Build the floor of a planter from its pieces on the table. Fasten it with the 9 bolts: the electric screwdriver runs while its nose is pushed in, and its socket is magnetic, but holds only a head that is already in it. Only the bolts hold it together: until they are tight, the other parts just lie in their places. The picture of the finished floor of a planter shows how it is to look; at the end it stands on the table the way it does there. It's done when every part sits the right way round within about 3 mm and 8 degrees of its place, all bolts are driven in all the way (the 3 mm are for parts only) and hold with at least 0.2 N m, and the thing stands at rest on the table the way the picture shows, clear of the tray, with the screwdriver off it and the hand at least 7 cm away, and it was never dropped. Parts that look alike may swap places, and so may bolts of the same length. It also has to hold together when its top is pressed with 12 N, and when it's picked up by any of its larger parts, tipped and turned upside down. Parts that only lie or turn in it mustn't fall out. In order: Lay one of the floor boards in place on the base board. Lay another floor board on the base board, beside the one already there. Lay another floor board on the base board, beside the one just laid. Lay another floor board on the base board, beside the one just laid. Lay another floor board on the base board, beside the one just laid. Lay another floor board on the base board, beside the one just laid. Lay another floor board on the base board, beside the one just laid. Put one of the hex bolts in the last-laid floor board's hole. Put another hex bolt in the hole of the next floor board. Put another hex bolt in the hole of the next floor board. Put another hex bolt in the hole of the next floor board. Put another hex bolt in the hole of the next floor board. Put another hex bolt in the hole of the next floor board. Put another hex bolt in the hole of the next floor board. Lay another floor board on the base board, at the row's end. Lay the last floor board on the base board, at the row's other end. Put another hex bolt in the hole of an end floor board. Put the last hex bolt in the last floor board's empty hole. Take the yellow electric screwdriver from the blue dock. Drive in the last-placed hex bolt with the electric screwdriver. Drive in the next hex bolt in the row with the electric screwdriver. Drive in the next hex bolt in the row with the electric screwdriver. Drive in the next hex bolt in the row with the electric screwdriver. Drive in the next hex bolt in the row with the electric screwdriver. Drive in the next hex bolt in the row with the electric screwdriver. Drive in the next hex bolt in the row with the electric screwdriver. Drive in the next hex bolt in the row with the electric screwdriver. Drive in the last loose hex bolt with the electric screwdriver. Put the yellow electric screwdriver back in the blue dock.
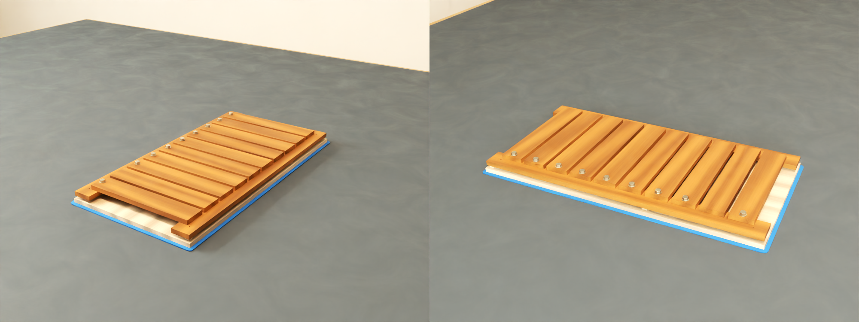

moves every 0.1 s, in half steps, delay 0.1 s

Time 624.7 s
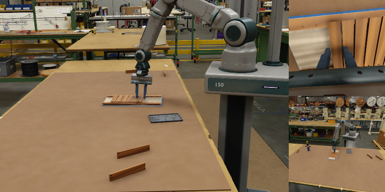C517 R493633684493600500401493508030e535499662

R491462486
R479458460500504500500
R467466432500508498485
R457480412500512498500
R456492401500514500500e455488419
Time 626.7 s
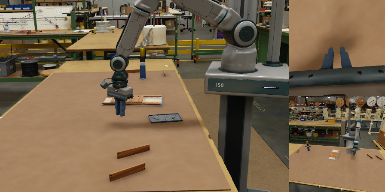C517 R471625590498600501424498564015e518491588

R508500391499524498500
R511500394500522500500
R515500395500520500500
R517502393498520500500
R521500396498520500500
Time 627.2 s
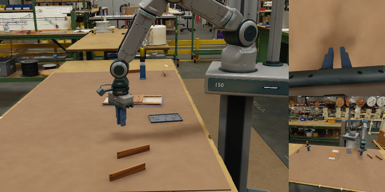C517 R474625562499600500438499579015e524494566

R528500398499516498500
R533498397498514500500
R534500401498512500500
R532498409500508500500
R528498425500504500500
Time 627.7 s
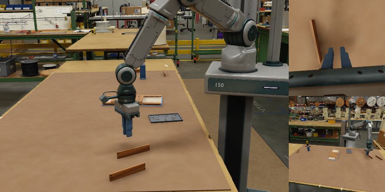C517 R482625535500600499450501586015e533496550

R524500444500502500500
R515500464
R507500479
R502502492
hold
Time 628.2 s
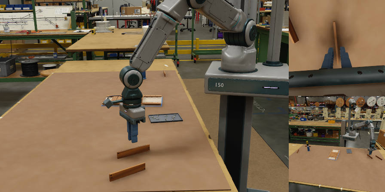C517 R487625524500600499451500587015e539498542

hold
R502500500
hold
R500500500
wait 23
R502506500
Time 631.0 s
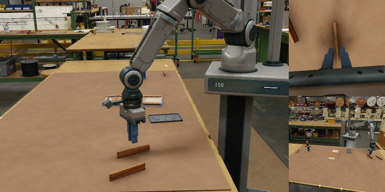C517 R487625524500600499451501587015e539498542

R502520499500502500500
R502534499
R502538499
R500534500
R500524502
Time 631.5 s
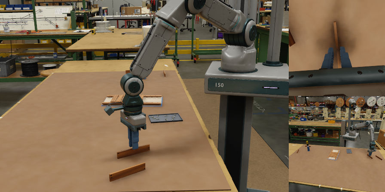C517 R487632523500600499452501587015e537502541

R502514500
R503506495
R504502493
R504500491
R506500493
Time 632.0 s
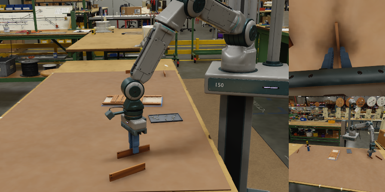C517 R488635523500600499452501588015e536505540

R506500493
R504500493500500500504
R501500494
R501502496500500500507
R500502498
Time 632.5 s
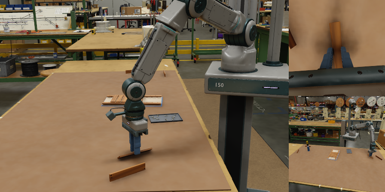C517 R489635521500600499452501588027e537505539

R500504498500500500509
R500504498
R500504498500500500507
R500506500
R502506500
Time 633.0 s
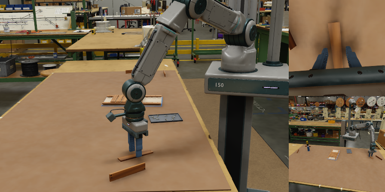C517 R489636521500600499452501588042e537506539

R502506500
R502504500
R500504500
hold
hold
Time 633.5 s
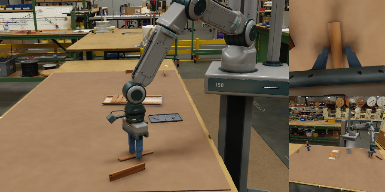C517 R489637521500600499452501588042e537507538

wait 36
R500500500500500500489
hold
hold
hold
R500500500500500500494
hold
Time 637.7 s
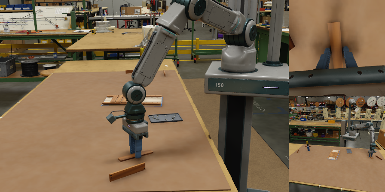C517 R489637521500600499452501588031e537507538

R500500500500500500495
hold
hold
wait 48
R500488500
R498470500
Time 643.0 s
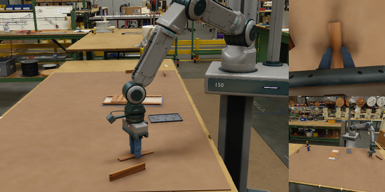C517 R489637521500600499452501588024e537507538

R499450512500498500500
R503436532500496500500
R504446561500492500500
R508472586500490500500
R509494601500488498500
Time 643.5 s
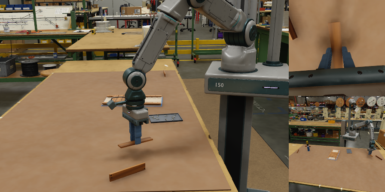C517 R489626525500600499450501586024e539496543

R509500607502484500500
R509498609502482500500
R509498607502482500500
R508500605502482500500
R508502605502482500500
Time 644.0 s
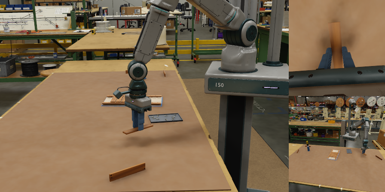C517 R491625555499600500437500578024e531487561

R508502605502480500500
R508500605502478500500
R508500605500478500500
R507500609500478500500
R507500609501478502500
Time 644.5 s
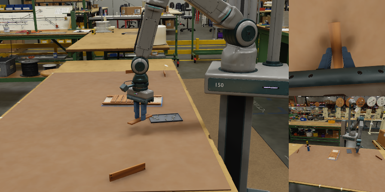C517 R493625582498600501424498565024e525483582

R508500605501476502500
R508500603501476502500
R506500604502476500500
R506500604502478500500
R506498604500478502500
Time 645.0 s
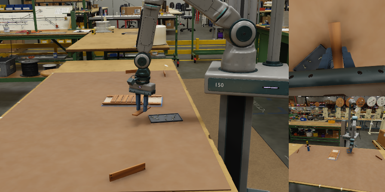C517 R495625610497600501412496547024e523482606

R506498604500478502500
R506498606501478502500
R508502605501478502500e521506583
R511502608500480502500
R513500608500482500500
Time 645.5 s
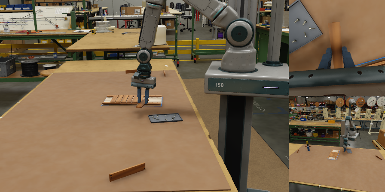C517 R496625635495600501405495530024e527483630

R510498605501482502500
R508498603501482502500
R508496603500486502500
R509496601500490500500
R508500596500492500500
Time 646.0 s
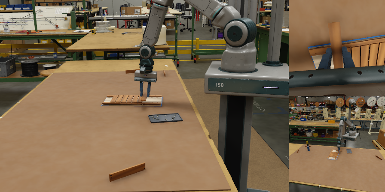C517 R499625666494600500401494512024e537486652

R506512578
R505526555500498500500
R504530528502498500500
R502524509
R500514500
